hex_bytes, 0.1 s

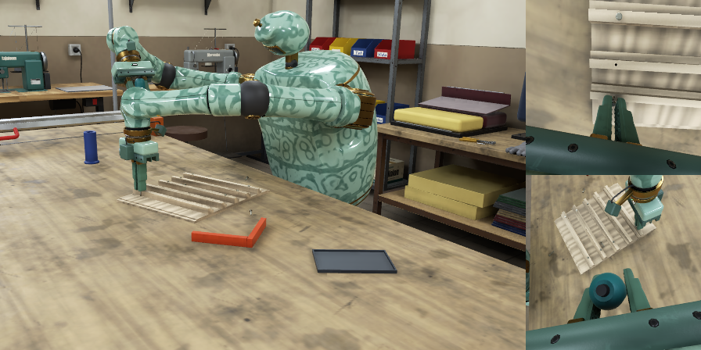R -342 213 1558, 35 80 -49, -82 0 -58, 29. L -310 403 1346, 0 100 1, 71 1 -70, 6. Base. Camera 439, 0 26 96, 100 -2 0

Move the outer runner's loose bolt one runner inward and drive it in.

800800800800800800FD2800800800800800800F5A800800800
